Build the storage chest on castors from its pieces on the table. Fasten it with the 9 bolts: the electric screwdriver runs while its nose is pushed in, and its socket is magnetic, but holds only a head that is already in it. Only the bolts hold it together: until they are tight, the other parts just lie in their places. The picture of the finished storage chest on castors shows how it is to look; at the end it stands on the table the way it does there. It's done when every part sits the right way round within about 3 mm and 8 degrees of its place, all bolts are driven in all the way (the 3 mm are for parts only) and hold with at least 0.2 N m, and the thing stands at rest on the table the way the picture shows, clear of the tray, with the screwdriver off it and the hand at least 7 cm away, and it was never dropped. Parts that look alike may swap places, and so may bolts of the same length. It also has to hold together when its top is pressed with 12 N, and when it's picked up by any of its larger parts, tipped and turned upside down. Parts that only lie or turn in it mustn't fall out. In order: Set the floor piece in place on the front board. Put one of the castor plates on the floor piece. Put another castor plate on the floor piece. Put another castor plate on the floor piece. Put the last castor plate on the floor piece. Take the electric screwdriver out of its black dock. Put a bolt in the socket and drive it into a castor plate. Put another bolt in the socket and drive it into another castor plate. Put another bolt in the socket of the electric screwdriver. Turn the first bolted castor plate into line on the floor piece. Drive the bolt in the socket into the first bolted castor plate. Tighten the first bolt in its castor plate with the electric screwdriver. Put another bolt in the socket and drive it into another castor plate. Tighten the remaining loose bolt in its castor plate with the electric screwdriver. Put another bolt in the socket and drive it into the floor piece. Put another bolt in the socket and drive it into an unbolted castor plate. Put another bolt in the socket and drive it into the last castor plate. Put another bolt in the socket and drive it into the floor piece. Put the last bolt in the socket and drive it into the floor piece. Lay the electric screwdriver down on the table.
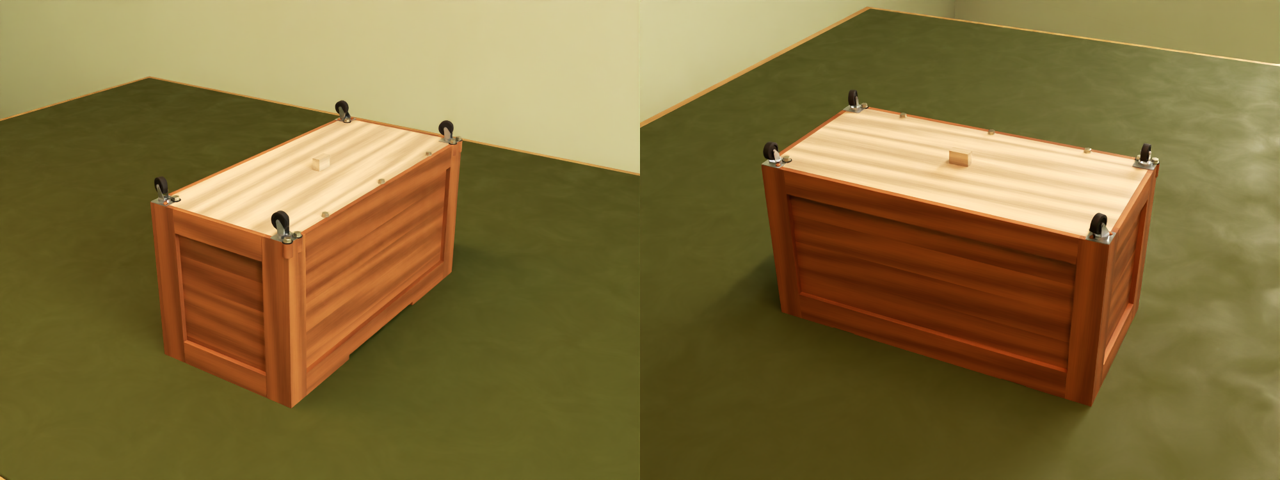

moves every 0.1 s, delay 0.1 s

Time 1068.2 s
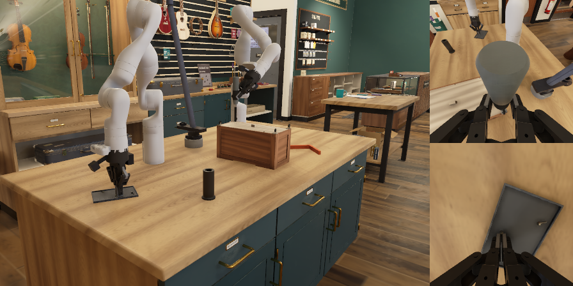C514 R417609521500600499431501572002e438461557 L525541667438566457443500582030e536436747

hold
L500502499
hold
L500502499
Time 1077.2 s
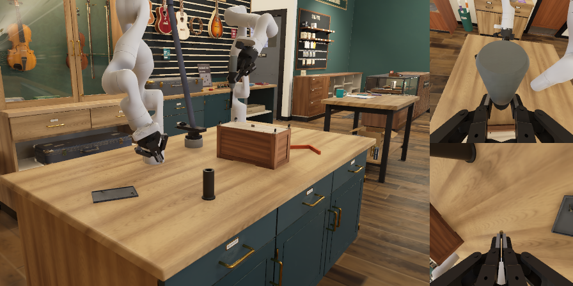C514 R452584543530585543418546466002e426457561 L517515600452569446420491560030e524443715

R517492509501485487500 L493489465493493497500
R516493510501486487500 L494495473494495498500e488505492
R517491511500486487500 L498502485
R517490511500487486500 L501506493498499499500
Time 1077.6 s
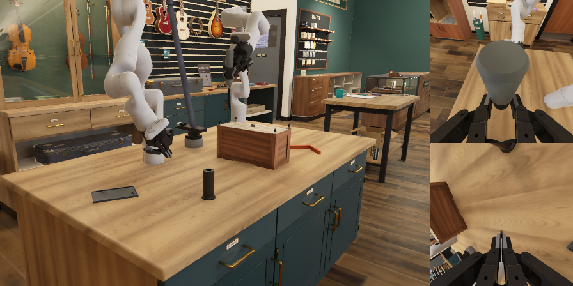C514 R458580547535579551437560450002e423459559 L514512587459566437416498554030e519445712

R518490511500487486500
R517491511501487485500
R517492510500487485500
R516493510500488485500
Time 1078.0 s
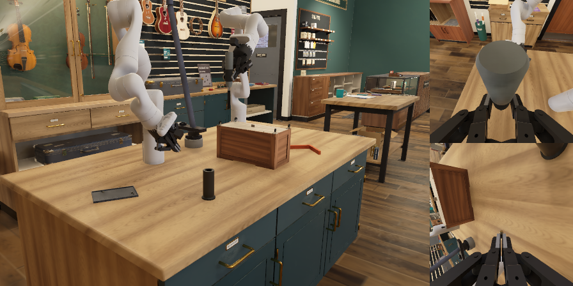C514 R466576552540571558461570440002e420461556 L514513587460566436415499553030e519445711

R517492510499488485500
R516491510499489485500
R516491509499489484500
R516492509499490484500
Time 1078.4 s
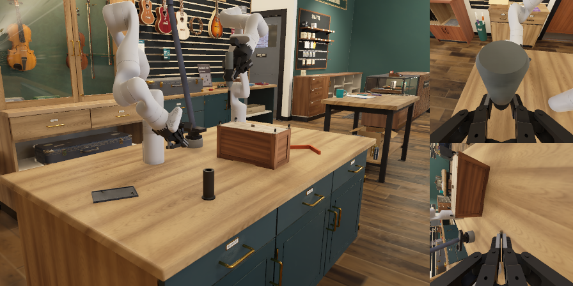C514 R473572556544563564488574434002e418464553 L514513587460566436415500553030e519445711

R516491510499490483500
R515491510499490483500
R515492510499491483500
R516492510498491483500
